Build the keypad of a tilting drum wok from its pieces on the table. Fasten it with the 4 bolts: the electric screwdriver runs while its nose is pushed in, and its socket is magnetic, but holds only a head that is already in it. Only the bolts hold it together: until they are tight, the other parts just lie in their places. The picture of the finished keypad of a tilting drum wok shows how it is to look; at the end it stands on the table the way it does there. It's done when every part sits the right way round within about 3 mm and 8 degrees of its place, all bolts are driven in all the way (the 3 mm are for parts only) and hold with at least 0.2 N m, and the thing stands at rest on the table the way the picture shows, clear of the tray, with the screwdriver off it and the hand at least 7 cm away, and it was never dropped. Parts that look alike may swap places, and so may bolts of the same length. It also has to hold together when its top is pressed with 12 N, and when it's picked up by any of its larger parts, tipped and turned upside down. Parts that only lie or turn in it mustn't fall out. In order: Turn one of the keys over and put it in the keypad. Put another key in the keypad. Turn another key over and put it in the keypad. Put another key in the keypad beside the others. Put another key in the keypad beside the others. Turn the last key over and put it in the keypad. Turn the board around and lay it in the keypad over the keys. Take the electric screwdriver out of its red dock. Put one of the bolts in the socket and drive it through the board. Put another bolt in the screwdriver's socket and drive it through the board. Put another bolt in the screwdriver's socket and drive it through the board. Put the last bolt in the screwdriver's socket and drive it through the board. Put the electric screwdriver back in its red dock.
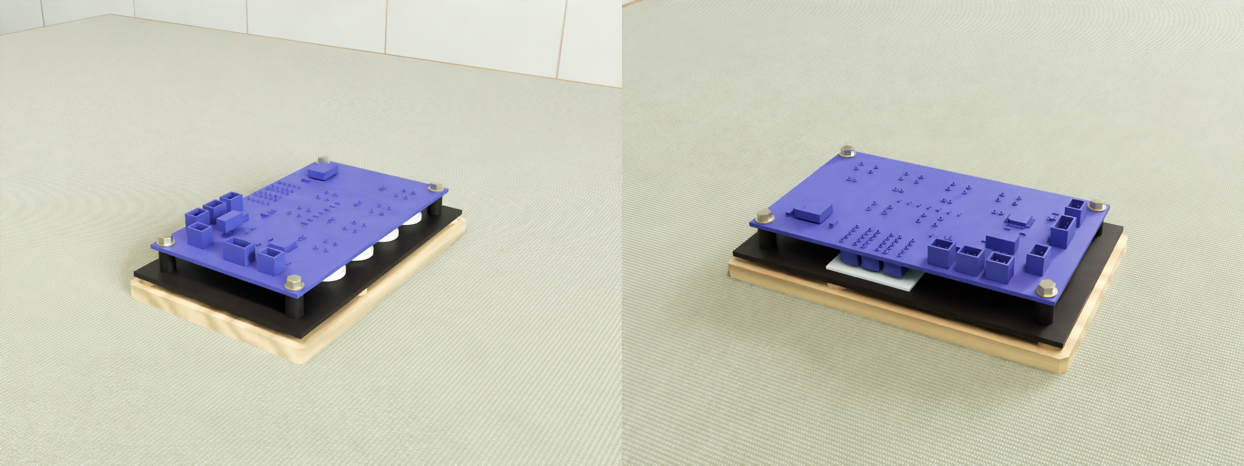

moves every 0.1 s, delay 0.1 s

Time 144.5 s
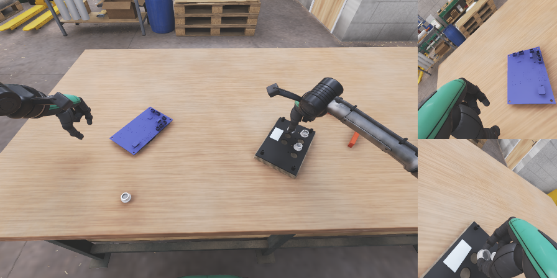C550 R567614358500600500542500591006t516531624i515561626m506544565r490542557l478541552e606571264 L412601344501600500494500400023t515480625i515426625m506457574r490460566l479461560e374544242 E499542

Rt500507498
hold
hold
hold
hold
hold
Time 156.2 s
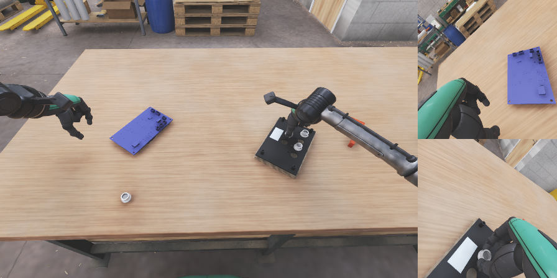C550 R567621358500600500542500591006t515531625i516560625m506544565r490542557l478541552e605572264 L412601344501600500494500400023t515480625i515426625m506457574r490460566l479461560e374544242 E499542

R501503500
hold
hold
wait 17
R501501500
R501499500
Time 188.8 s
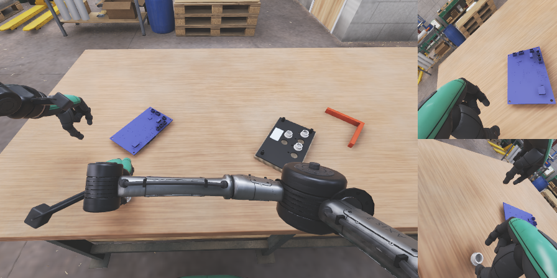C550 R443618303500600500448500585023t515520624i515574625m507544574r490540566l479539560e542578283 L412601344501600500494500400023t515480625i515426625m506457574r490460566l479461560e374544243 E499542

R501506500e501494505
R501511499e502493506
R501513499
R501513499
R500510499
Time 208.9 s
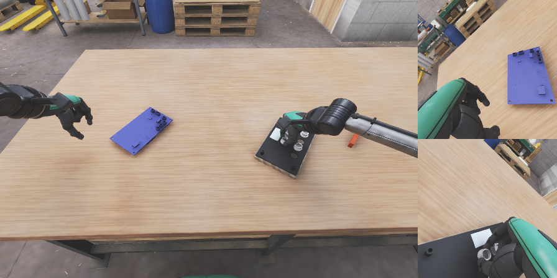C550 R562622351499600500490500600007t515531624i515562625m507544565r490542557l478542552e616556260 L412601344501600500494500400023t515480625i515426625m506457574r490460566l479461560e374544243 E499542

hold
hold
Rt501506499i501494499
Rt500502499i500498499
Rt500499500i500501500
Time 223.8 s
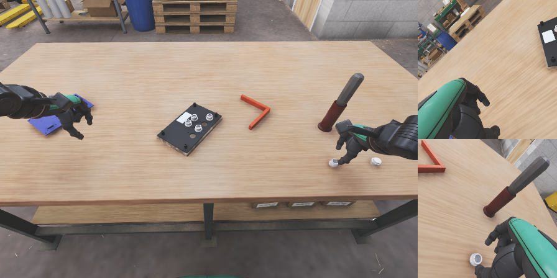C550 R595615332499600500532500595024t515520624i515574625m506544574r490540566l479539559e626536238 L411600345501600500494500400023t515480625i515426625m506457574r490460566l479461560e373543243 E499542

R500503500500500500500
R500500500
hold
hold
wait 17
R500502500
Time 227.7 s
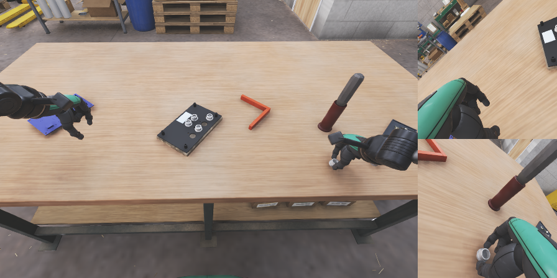C550 R596623332499600500532500595012t515527624i516565626m506544574r490540566l479539559e626540240 L411600345501600500494500400023t515480625i515426625m506457574r490460566l479461560e373543243 E499542

Rt499504500i500495500
Rt500499500i500499500
Rt500504499i500495498r500500499
Rt501507498i501492497m500500497r500500497l500500498
Ri501493498l501500497
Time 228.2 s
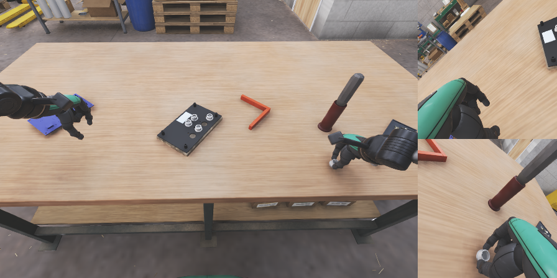C550 R596623332499600500532500595009t515529624i515561626m506544574r490540566l479539559e626540240 L411600345501600500494500400023t515480625i515426625m506457574r490460566l479461560e373543243 E499542

Rt501508498m500500497r500500497
Rm500500497r500500497l501501497
Ri501493498m500500497r500500497
Rm500500497r500500497l500500498
Rm500500497r500501497l500500498
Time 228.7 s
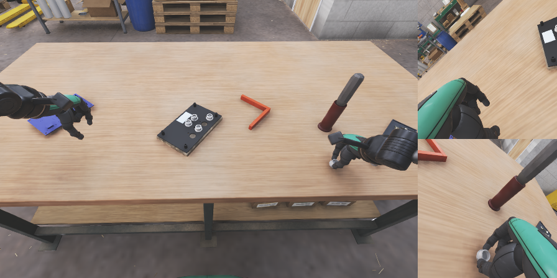C550 R596623332499600500532500595007t515530624i515561625m506544569r490540561l479540555e626540240 L411600345501600500494500400023t515480625i515426625m506457574r490460566l479461560e373543243 E499542

Rm500500497
Rm500500497l500501499
Rr499501499l500501499
hold
Rr500501499l500501499
Rr500501499
hold
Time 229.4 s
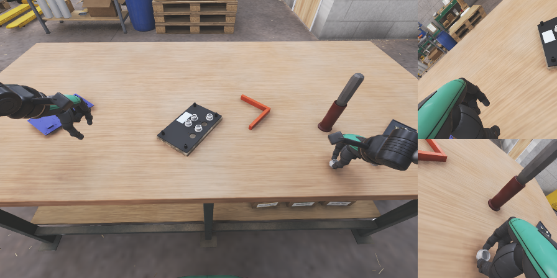C550 R596623332499600500532500595008t515530624i515561625m507544565r490542558l478541552e626540240 L411600345501600500494500400023t515480625i515426625m506457574r490460566l479461560e373543243 E499542

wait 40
R500499500
R500498500
R500495500
R500490500
R497483502
R491477504500499500500
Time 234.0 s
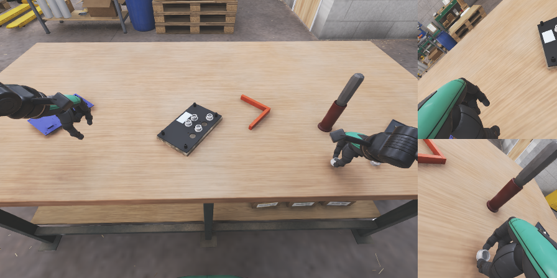C550 R596620332499600500532500595007t515530624i515561625m507544565r490542557l478541552e626539239 L411600345501600500494500400023t515480625i515426625m506457574r490460566l479461560e373543243 E499542

R482474508500498500500
R470477512500496500500
R460482516500495500500
R454488517500494500500e490520529
R451491518500494500500
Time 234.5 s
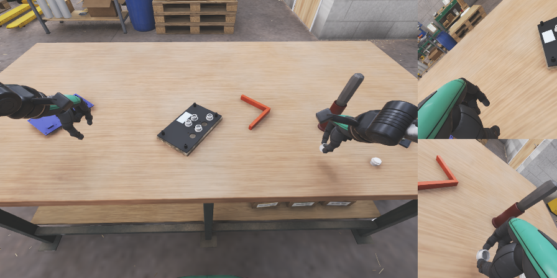C550 R581609338499600500527500596007t515530624i515561625m507544565r490542557l478541552e625542244 L411600345500600500494500400023t515480625i515426625m506457574r490460566l479461560e373543244 E499542

R451495520500494500500
R451496520500494500500
R450495520500494500500
R450494520500494500500e473516536
R449496520501494500500
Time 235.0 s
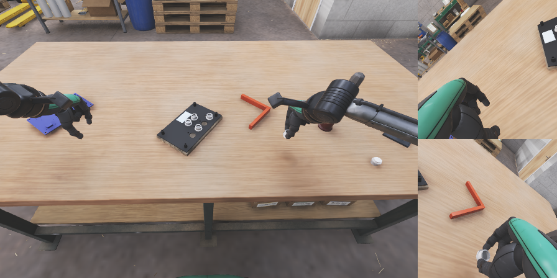C551 R557608348499600499515501599007t515530624i515561625m507544565r490542557l478541552e617556262 L413602343500600500494500400023t515480625i515426625m506457574r490460566l479461560e375545242 E499542

R449499520501494500500
R449500520500494500500
R448498522500494500500e462507532
R447499521501494500500
R447501520501494500500
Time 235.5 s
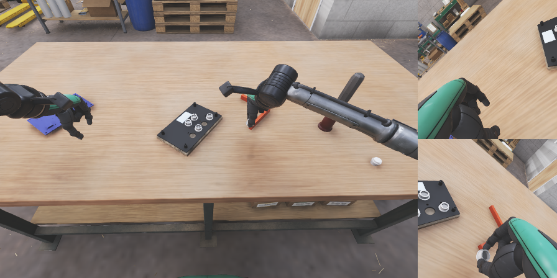C550 R528605360500600499505501600007t515530624i515561625m507544565r490542557l478541552e597560280 L411600344500600500494500400023t515480625i515426625m506457574r490460566l479461560e373543243 E499542

R448504519501494500500
R450506519501494500500
R454508519501494501500e458499516
R460511517501495501500
R470515513501496500500
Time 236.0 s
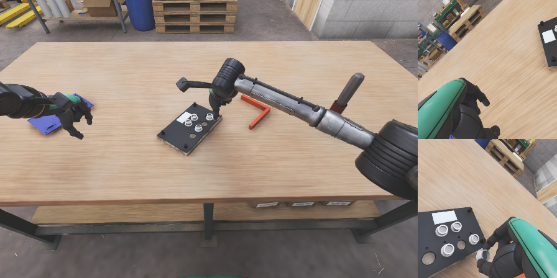C550 R502608370500600499494501600007t515530624i515561625m507544565r490542557l478541552e574561292 L411600344500600500494500400023t515480625i515426625m506457574r490460566l479461560e373543243 E499542

R480517508
R491516504
R497512501501500501500
R500507500
hold
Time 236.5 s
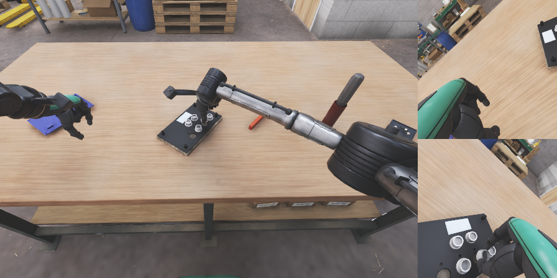C550 R494616373500600500491500600007t515530624i515561625m507544565r490542557l478541552e563563294 L411600344501600500494500400023t515480625i515426625m506457574r490460566l479461560e373543243 E499542

hold
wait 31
R500500500
R500501500
R500502500
R500504500
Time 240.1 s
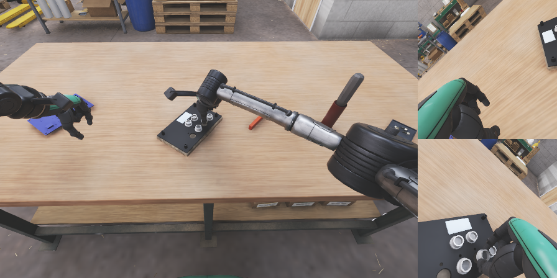C550 R495616373500600500491500600007t515530624i515561625m507544565r490542557l478541552e563564293 L411600345501600500494500400023t515480625i515426625m506457574r490460566l479461560e373543243 E499542

R499504500
R500505500
R500504500
R500504500
R500503500
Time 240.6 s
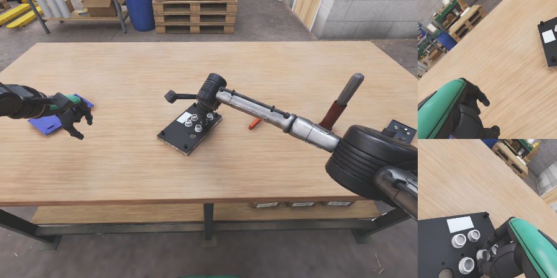C550 R494619373500600500491500600007t515530624i515561625m507544565r490542557l478541552e562564293 L411600345501600500494500400023t515480625i515426625m506457574r490460566l479461560e373543243 E499542

hold
R500501500
hold
hold
Rt502507498
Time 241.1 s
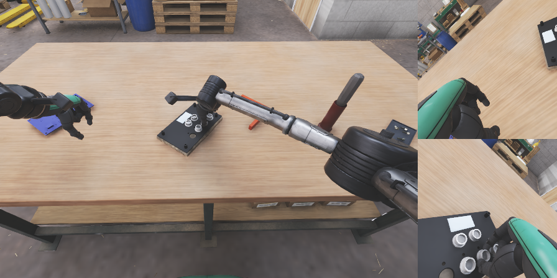C550 R494620373500600500491500600007t515530624i516560625m507544565r490542557l478541552e562565293 L411600345501600500494500400023t515480625i515426625m506457574r490460566l479461560e373543243 E499542

hold
hold
Rt500507498
hold
hold
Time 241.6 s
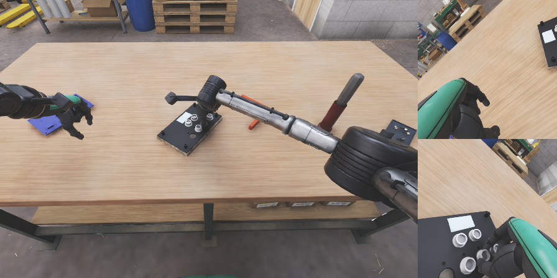C550 R494620373500600500491500600007t516530624i516560625m507544565r490542557l478541552e562565293 L411600345501600500494500400023t515480625i515426625m506457574r490460566l479461560e373543243 E499542

Rt500507499
hold
hold
hold
hold
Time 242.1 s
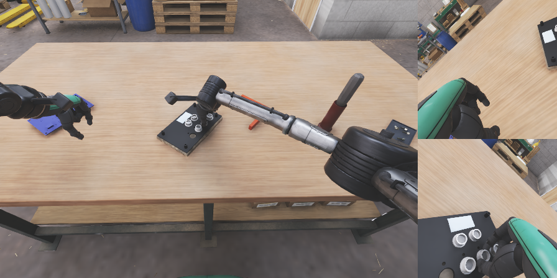C550 R494620373500600500491500600007t516530624i516560625m507544565r490542557l478541552e562565293 L411600345501600500494500400023t515480625i515426625m506457574r490460566l479461560e373543243 E499542

hold
hold
hold
hold
hold
Ri501494498
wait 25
Rt500508498
hold
hold
hold
hold
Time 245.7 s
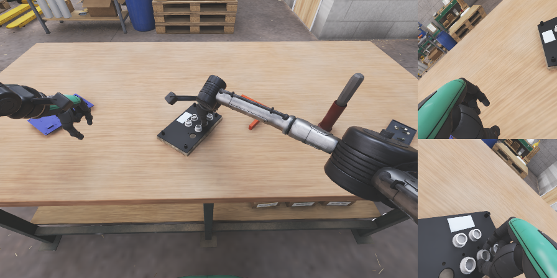C550 R494620373500600500491500600007t515530624i516560625m507544565r490542557l478541552e562565293 L411600345501600500494500400023t515480625i515426625m506457574r490460566l479461560e373543243 E499542

hold
Rt501508498i501494499
hold
hold
hold
hold
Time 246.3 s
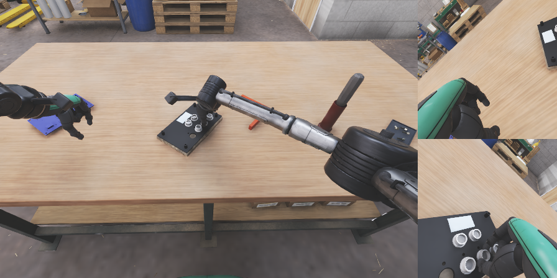C550 R494620373500600500491500600007t515530624i516561626m507544565r490542557l478541552e562565293 L411600345501600500494500400023t515480625i515426625m506457574r490460566l479461560e373543243 E499542

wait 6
Rt501505499i501496499
Rt500501500i500499500
Rt500499500i500501500
Rt500499500i500502500
Rt500498500i500502500
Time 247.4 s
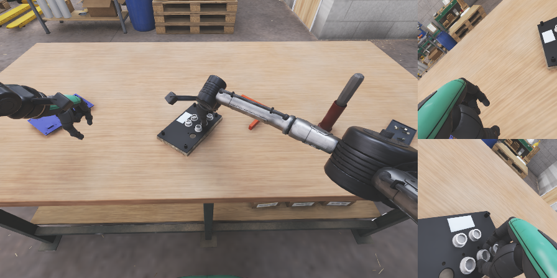C550 R494620373500600500491500600009t515529624i516562626m507544565r490542557l478541552e562565293 L411600345501600500494500400023t515480625i515426625m506457574r490460566l479461560e373543243 E499542

Rt500498500i499503500
Rt500497500
Rt500498500
Rt500501500i500502500m500499503r500499504l500499503
Rm500498504
Rt500501500m500499507
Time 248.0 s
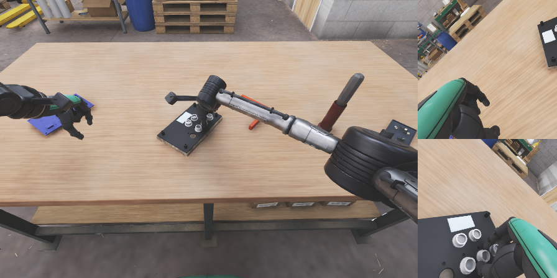C550 R494620373500600500491500600014t515526624i515565626m507544565r490542558l478541553e562565293 L411600345501600500494500400023t515480625i515426625m506457574r490460566l479461560e373543243 E499542

Rr500500502l500500502
Rt500499500i500501499m500501504r500500502
Rm500500502r500500502l500500502
Rm500500502r500500502
Rr500500502l500500502
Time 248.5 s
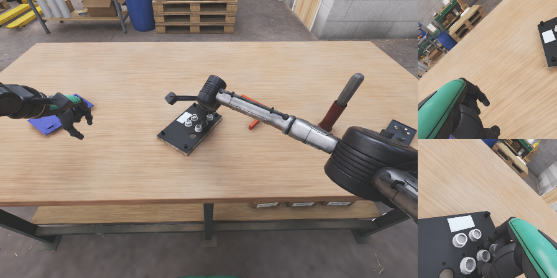C550 R494620373500600500491500600013t515527624i515567625m507543573r490541563l478540557e562565293 L411600345501600500494500400023t515480625i515426625m506457574r490460566l479461560e373543243 E499542

Rt500499500r500500502
R500498500r500499502l501499502
R500496499
R501490499
R504484498t500499500i499501500
R510479497500499500500
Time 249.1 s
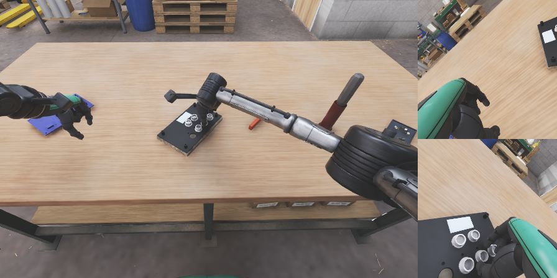C550 R495617373500600500491500600014t515526624i515567625m507543574r490540566l479539559e563564293 L411600345501600500494500400023t515480625i515426625m506457574r490460566l479461560e373543243 E499542

R520479495500497500500t500497500i500503500e525491499
R534482492500495500500
R545486488499494500500t500497500i500504500
R552490486499494500500t500497500
R553493485499493500500i500503500
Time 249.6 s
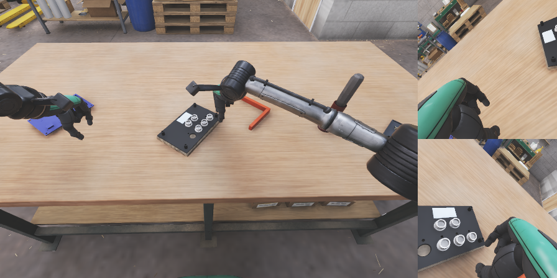C550 R510608369500600501484499599020t515522624i515571625m507543574r490540566l479539559e578561291 L411600345501600500494500400023t515480625i515426625m506457574r490460566l479461560e373543243 E499542

R552494485499492500500t500498500e547491476
R551494484499493500500
R551494483499493500500
R552495482499493500500
R553496483500492500500
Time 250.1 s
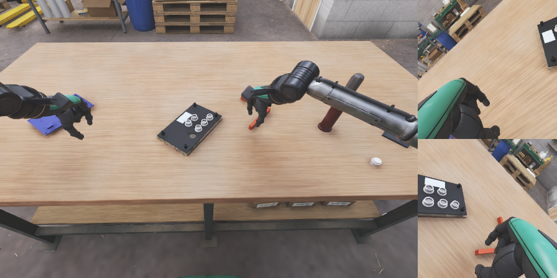C550 R537605360500600500472500596023t515520624i515574625m507543574r490540566l479539559e602557277 L411600345501600500494500400023t515480625i515426625m506457574r490460566l479461560e373543243 E499542

R552498483500492500500
R551499484499493500500
R551499485499493500500
R551501486499493500500
R552502486500493500500
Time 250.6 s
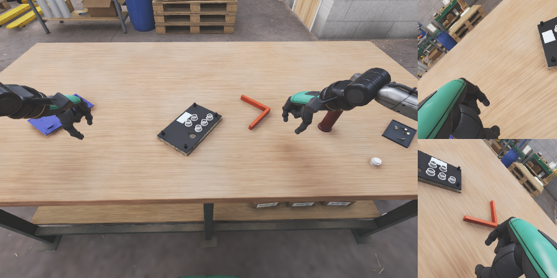C550 R564604352500600500459500591023t515520624i515574625m507543574r490540566l479539559e618549259 L411600345501600500494500400023t515480625i515426625m506457574r490460566l479461560e373543243 E499542

R553502484500493500500
R554502483500493500500
R555502483499493500500
R555503484499493500500
R552503485500493500500
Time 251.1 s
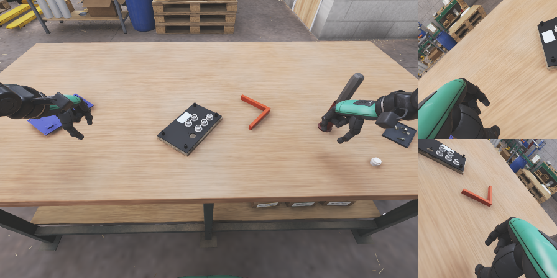C550 R593605344500600500448500585023t515520624i515574625m507543574r490540566l479539559e625541245 L411600345501600500494500400023t515480625i515426625m506457574r490460566l479461560e373543243 E499542

R550505485500493500500
R551507486500492500500
R550510487499493500500
R544513488499494500500
R535515489500495500500
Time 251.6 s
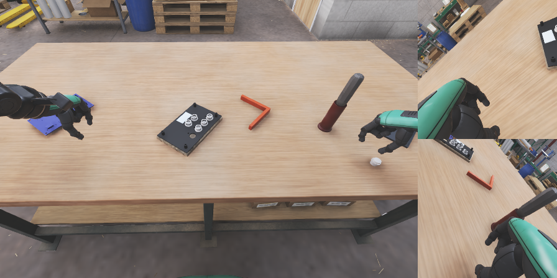C550 R619609336500600500438500578023t515520624i515574625m507543574r490540566l479539559e626537240 L411600345501600500494500400023t515480625i515426625m506457574r490460566l479461560e373543244 E499542

R522515493500496500500
R511513496
R504509499
R502504499
hold
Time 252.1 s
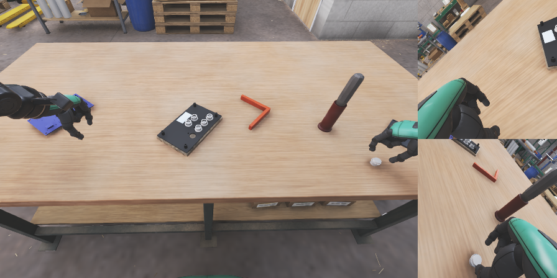C550 R628615334499600500434500575023t515520624i515574625m507543574r490540566l479539559e625540241 L411600345501600500494500400023t515480625i515426625m506457574r490460566l479461560e373543243 E499542

R500500500
hold
R500500500
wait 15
R500501500t501499500i500501500
R501504499
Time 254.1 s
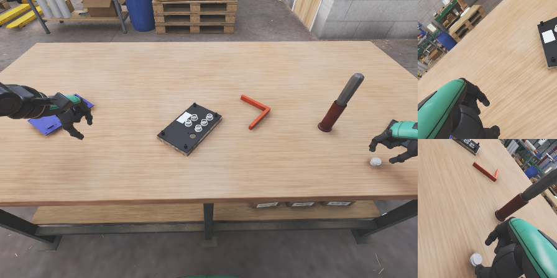C550 R628616333500600500434500575023t515520624i515574625m507543574r490540566l479539559e625540242 L411600345501600500494500400023t515480625i515426625m506457574r490460566l479461560e373543243 E499542

R502509499t500498500i500501500
R503514499i500501500
R503516499
R502515499e499503504
R500510499
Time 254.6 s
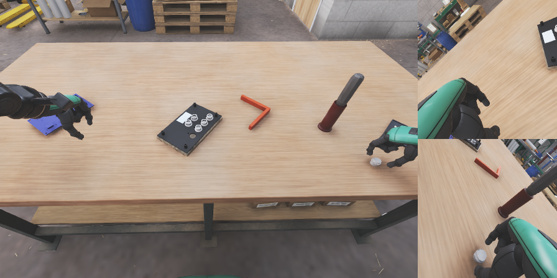C550 R629621333499600500434500575025t515519624i515575625m507543574r490540566l479539559e625543243 L411600345501600500494500400023t515480625i515426625m506457574r490460566l479461560e373543243 E499542

R500505500
hold
hold
Rt500501500
Rt500506500i500496500
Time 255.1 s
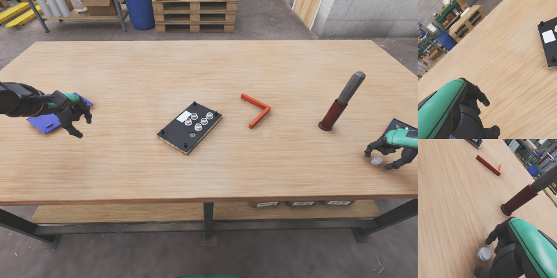C551 R631625332500600500434500575026t515518624i515575625m507543574r490540566l479539559e627544243 L413601343501600500494500400023t515480625i515426625m506457574r490460566l479461560e375545242 E499542

hold
Rt500505500i500496500
Rt500504500i500496500
Rt500504500i500496500
Rt500504500i500496500
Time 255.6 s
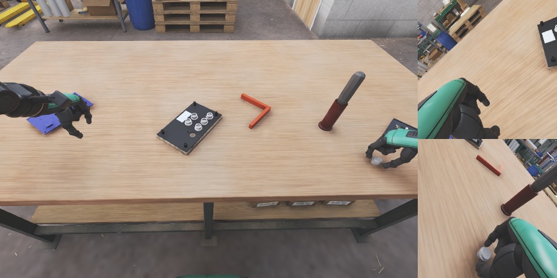C551 R631625332500600500434500575016t515525625i515570625m507543574r490540566l479539559e627544243 L413601343501600500494500400023t515480625i515426625m506457574r490460566l479461560e375545242 E499542

Rt500505500i500496500
Rt500505500i500496500
Rt500502500i500496500
Rt500503499i500497499
Rt501507498i501493498m500500497r500500497l500500498
Ri501494498
Rt500508498i501493499m500500497r500500497l501500497
Rm500500497r500500497
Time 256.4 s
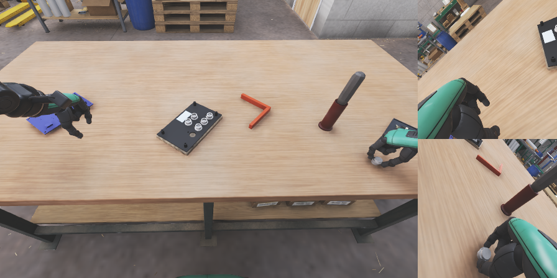C551 R631625332500600500434500575010t515530624i515566625m507543572r490540564l479539558e627544243 L413601343501600500494500400023t515480625i515426625m506457574r490460566l479461560e375545242 E499542

Rm500500497r500500497l501500498
Ri501492498m500500497r500500497l500500498
Rm500500497r500500497l500500498
Rm500500497r500501498l500501498
Rm500501498
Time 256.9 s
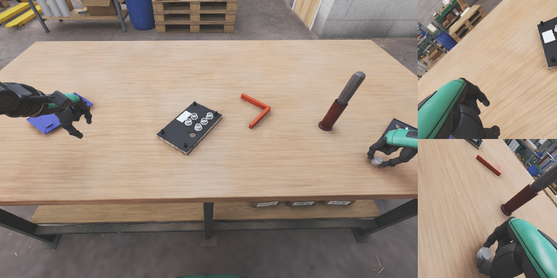C551 R631625332500600500434500575009t515530624i516566625m507543567r490540559l479539554e627544243 L413601343501600500494500400023t515480625i515426625m506457574r490460566l479461560e375545242 E499542

Rm500501498r500501499l500501499
Rt501507498r500501499l500501499
hold
Rr499501499
Rt501508498i500493498r499501499
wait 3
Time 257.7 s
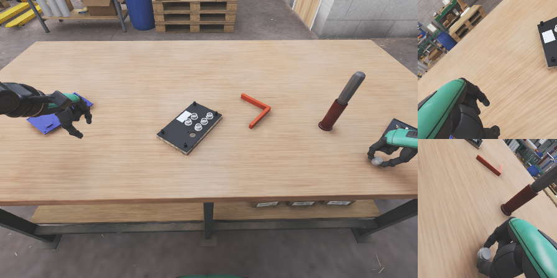C551 R631626332500600500434500575010t515530624i515566625m507544564r490542557l479541552e627544243 L413601343501600500494500400023t515480625i515426625m506457574r490460566l479461560e375545242 E499542

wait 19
Ri501493498
hold
L501500500500499500500
R500498500 L501500500500498500500
R499493500 L504499499500495499500
R499488500 L507497498500491498500
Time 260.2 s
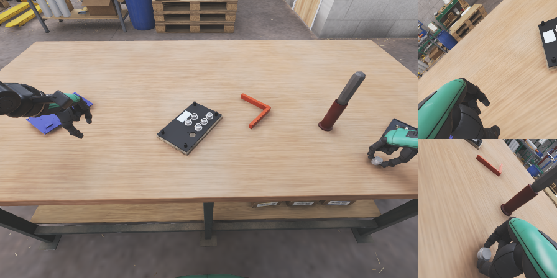C551 R631625332500600500434500575010t515530624i515566625m507544564r490542557l479541552e627544243 L413602343501600500495500400023t515480625i515426625m506457574r490460566l479461560e375545242 E499542

R494482500499500501500 L511496498500486498500
R485478501499501504500t500507498 L513496498501483498500i500501500
R474478503497502507500 L514496498501482497500
R463481504495503511500 L514496497500482496500
R455485504494503513500 L514495497500482494500
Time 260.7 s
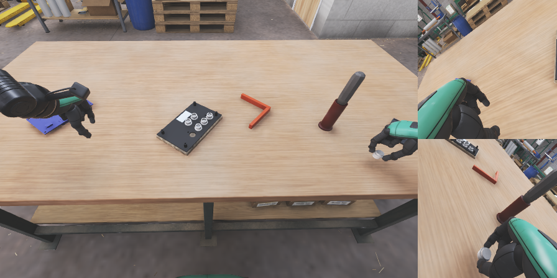C551 R624616333495600498435498576010t515530624i515566625m507544564r490542557l479541552e628541241 L419600342505600502520501402023t515480625i515427625m506457574r490460566l479461560e376547245 E499542

R452488504494503515500 L513495497500482492500
R450490506493503515500 L512496497499483491500
R450491507493503515500 L511497497499484490500
R450491508493503515500 L512497497500485489500
R449491506493504515500 L511496497500485488500e502499503
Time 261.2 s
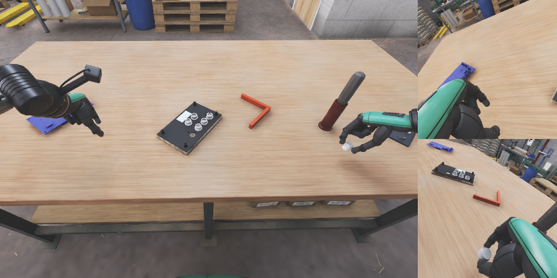C551 R598610335469594487441492580010t515530624i515565625m507544564r490542557l479541552e627543244 L426598341518598504549495413023t515480625i515427625m506457574r490460566l479461560e377550248 E499542

R449490505492504515500 L511496497499484488500
R449490505492503515500 L512496498500484488500
R449492506492503515500 L512498497499485489500
R448492506493503515500e493510513 L511497497499485488500
R448493505492503515500 L511497497498486487500
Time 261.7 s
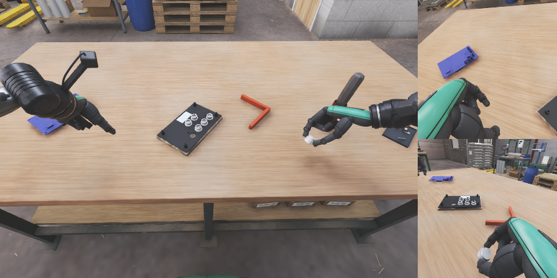C550 R569603339445580477449489585010t515530624i515565625m507544564r490542557l479541552e622547250 L431594341537592512569482430023t515480625i515427625m506457574r490460566l479461560e377549251 E499542

R448494505492503515500 L511497497497487487500
R448495504492503514500 L510499496496488486500
R447492504492502514500 L510499497496489485500
R447492503491502514500e487515516 L510498497495489485500
R448494503491502515500 L510498497495489484500
